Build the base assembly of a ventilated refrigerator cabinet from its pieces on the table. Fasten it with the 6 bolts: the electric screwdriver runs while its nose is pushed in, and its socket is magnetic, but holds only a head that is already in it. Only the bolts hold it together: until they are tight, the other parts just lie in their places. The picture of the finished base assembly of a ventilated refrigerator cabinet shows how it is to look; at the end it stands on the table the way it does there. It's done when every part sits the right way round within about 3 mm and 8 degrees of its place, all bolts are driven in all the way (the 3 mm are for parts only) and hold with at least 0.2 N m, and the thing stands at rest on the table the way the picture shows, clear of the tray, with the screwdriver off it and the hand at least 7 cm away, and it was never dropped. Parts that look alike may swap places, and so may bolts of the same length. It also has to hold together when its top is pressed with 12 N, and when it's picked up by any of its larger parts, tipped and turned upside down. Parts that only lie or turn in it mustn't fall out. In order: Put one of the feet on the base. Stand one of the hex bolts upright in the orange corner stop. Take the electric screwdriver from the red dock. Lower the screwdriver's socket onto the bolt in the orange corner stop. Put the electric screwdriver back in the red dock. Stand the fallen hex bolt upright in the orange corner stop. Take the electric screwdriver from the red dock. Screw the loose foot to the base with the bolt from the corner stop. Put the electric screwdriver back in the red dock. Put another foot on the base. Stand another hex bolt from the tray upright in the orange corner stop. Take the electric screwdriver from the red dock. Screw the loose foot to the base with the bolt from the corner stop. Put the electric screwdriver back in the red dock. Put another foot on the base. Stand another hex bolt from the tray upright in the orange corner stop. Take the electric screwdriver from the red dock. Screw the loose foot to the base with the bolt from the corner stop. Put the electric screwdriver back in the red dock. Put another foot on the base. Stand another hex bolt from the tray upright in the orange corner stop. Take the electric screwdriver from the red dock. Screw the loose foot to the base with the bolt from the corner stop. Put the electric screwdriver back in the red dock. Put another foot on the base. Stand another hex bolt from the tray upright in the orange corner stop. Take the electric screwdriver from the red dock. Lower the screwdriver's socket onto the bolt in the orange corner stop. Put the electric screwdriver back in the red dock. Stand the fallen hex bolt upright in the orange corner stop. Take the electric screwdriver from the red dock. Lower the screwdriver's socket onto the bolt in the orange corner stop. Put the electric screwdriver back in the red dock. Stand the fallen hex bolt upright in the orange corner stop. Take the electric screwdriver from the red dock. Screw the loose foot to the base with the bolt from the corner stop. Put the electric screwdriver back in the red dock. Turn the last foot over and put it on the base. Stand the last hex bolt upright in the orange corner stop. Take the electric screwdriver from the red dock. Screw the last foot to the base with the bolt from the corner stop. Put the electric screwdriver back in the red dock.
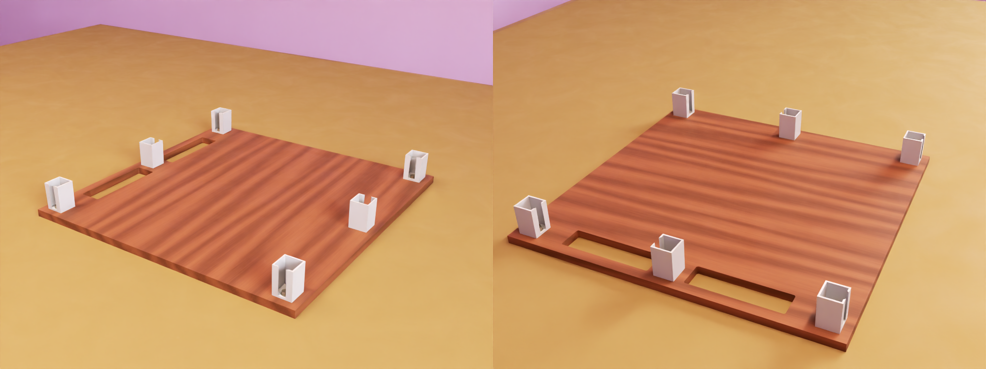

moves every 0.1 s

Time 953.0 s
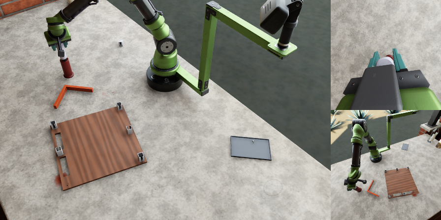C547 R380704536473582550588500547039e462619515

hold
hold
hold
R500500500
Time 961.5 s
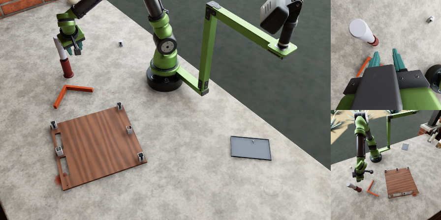C547 R402702525488590541580484558038e475613516

R538511520492489478500
R533512525491489478500
R527514531490488479500
R522516536489487480500
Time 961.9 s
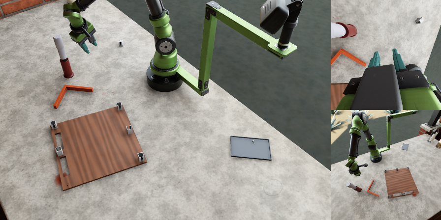C547 R416708537512595529560470574038e476613520

R518516540489488480500
R515516543488489481500e472511519
R513517546487489482500
R513517547487489482500
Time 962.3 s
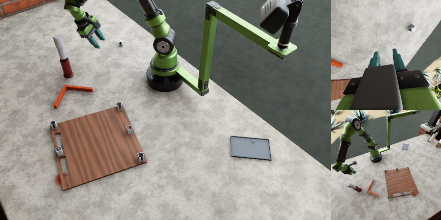C547 R422715557536592515538471588038e465617527

R513518545486490483500
R514518545485491484500e463526519
R516518545485492484500e461531515
R516518542485492485500e462535515
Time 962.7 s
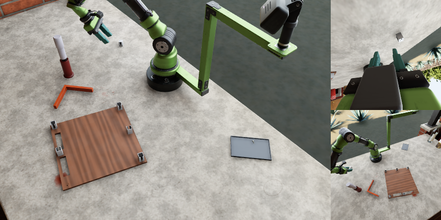C547 R429723576557582501521485597038e449629536

R517518538485494487500e466538515
R516518532487495489500e471537513
R514517523491496492500e478531509
R510515514494497495500
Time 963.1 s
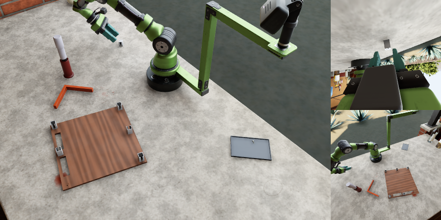C547 R435730588569572491513499599038e436644542

R506511506e491513501
R504507502
R501503500
hold
hold
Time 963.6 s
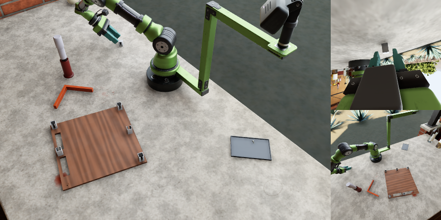C547 R436733589570571491512500599038e434648543

hold
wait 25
R501502500
R502504500
R503506499
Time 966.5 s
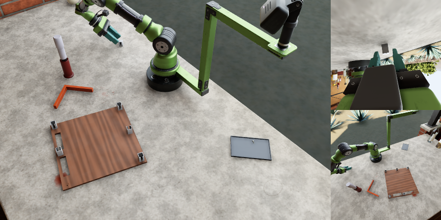C547 R437734589570571491512500599038e434648543

R504509499
R504510499
R504510499
R503507499
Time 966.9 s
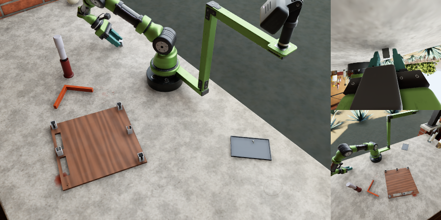C547 R439738589570571491512500599038e433649543

R502504500
R501502500
hold
hold
R500500500500500500462
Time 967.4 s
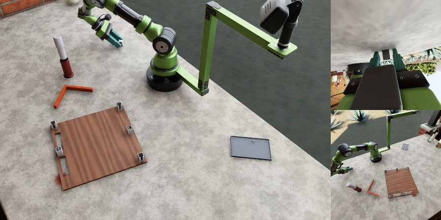C547 R439739589570571491512500599038e433650543

hold
hold
hold
hold
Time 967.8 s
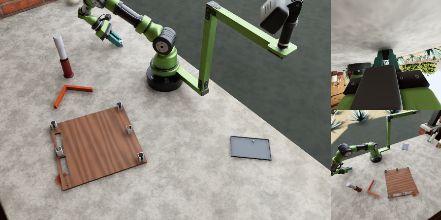C547 R439739589570571491512500599018e433650543

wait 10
R500498500
R500495499
R497490495500500502500
R493485489501499505500
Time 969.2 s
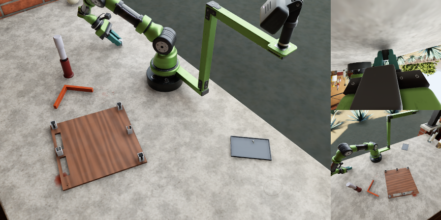C547 R438737588569572491512501599018e434647542

R488482479502499509500
R484481470502498512500
R480481462502498515500
R478483457503497517500
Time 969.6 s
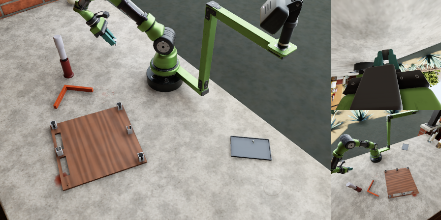C547 R432729576555583495509499600018e442634533

R479484454503497518500
R480484452503498518500
R481485452502498518500
R482487452502498518500
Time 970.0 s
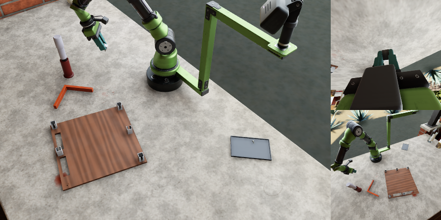C547 R423722555530595502506496600018e459620522

R483489451503498517500
R484489450503498517500
R485491449502498517500
R487493449502498517500
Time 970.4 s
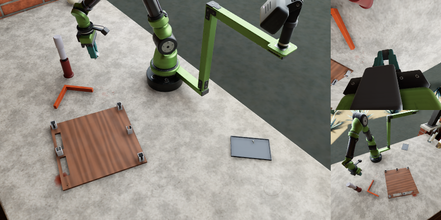C547 R416717533504600506504494600018e475613517

R490495448503498516500
R492496447502499516500
R493498447502499515500
R494499447501499514500
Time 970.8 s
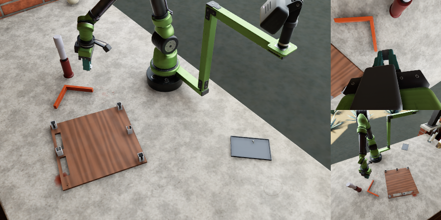C547 R412715510480597510503491600018e484611516

R497501447501499514500
R500503447501500514500
R503505447500500513500
R505506447499500513500
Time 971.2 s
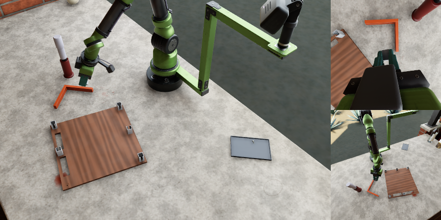C547 R412717486460591511504490599018e484612510

R507508448499500512500
R508510449499500511500
R510511450498500511500
R512512451498500510500e507513461
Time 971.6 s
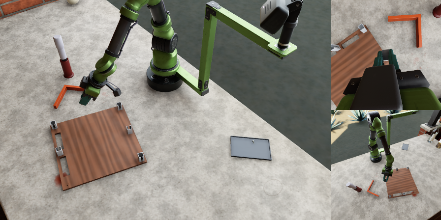C547 R416721464445583509505492600018e484615496

R514513451497500510500
R517514452497500509500
R518515454497499508500
R519515457497499507500
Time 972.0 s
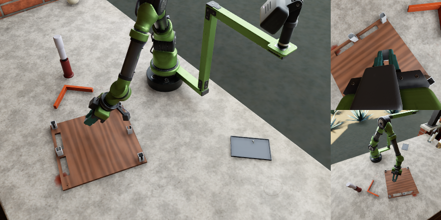C547 R423727443435575506505496600018e489623479

R517514463497499506500
R514513472498499505500
R509512482
R504511491499500501500
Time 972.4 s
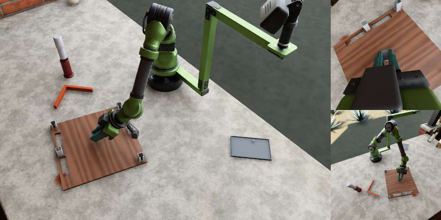C547 R429733430429571503504499600018e493630469

R501510497
R500508499
R500506500
R500504500
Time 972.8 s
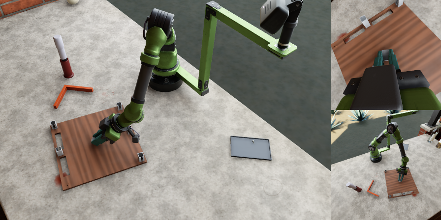C547 R430736429429571503504500600018e494633466

R500503500
hold
hold
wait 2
R500501500500499500520
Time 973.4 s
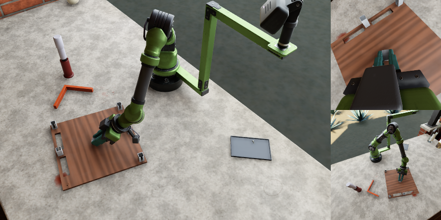C547 R430737429429570503505500600018e494633466

hold
hold
hold
hold
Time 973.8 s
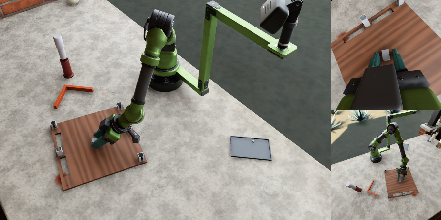C547 R430737429429570502504500600038e494633466

hold
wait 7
R501498500
R502496500
R504491500
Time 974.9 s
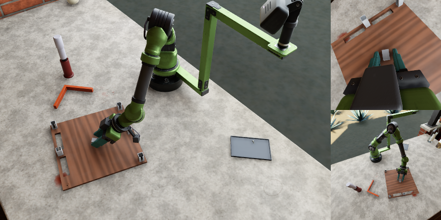C547 R430736429429570503504500600038e494633466

R507485500
R507481499500500497500
R506480500500501494500
R503482500500501490500
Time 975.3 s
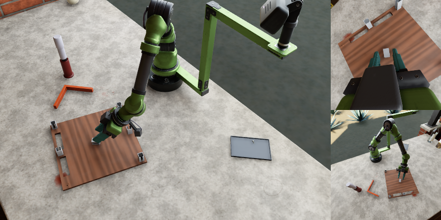C547 R433728429433575503504500600038e494627473

R499486500499500485500
R496490500499500480500
R495493500499500476500
R494495500499500474500
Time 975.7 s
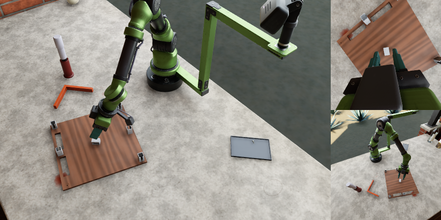C547 R431723429459591502505500600038e483622482

R494496500498500474500
R495498500498499475500
R496499500499499475500
R497500500499500474500
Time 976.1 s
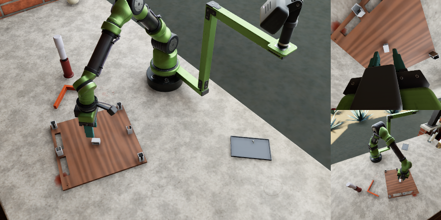C547 R429722429496600500505500600038e469625485

R497500500498500474500
R497501500498499474500
R497503500498499474500
R497505501499500475500
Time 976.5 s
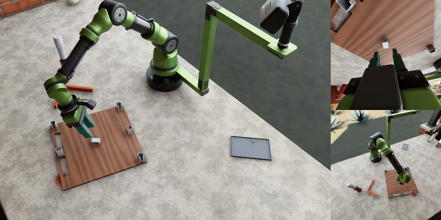C547 R428723429535594498504501600038e454634485

R497506501499500475500
R498507500499500476500
R500509499499500479500
R502512500499500484500
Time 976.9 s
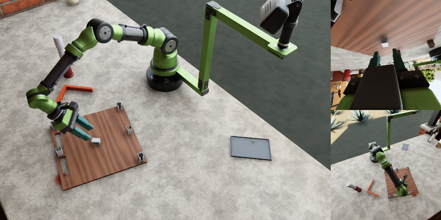C547 R427727429564577497504501600038e440650483

R503513500499500489500
R503511500500500494500
R503508500
R502504500
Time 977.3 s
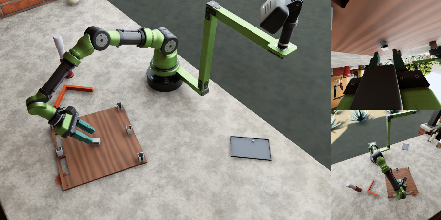C547 R428731429570572497504501600038e437657482

R501502500500500500500
hold
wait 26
R501501500
R502503500
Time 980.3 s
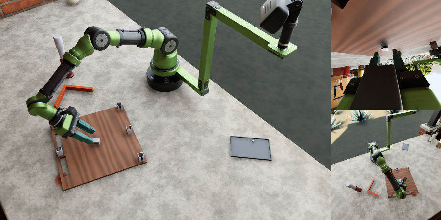C547 R428731429570572497504501600038e437657482

R503506499
R505509499
R506510499
R505510499
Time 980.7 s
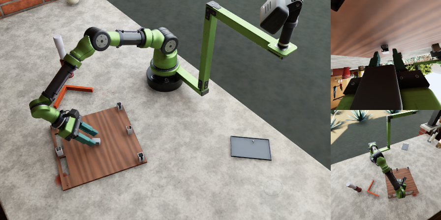C547 R430735429570572497504501600038e437658482

R503508500
R502504500
R501502500
hold
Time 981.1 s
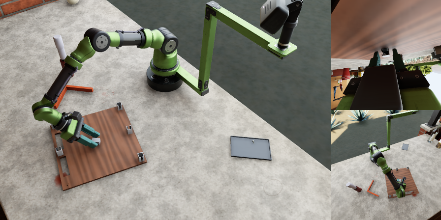C547 R431737429570572497504501600038e437658481

hold
R499500500500500500462
hold
R500500500
hold
